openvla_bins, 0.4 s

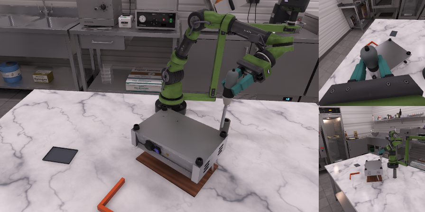R 227 -62 706, -78 63 -4, -43 -49 76, 36. Camera 666, 2 -85 -53

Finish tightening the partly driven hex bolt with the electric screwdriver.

131 131 129 129 128 128 0
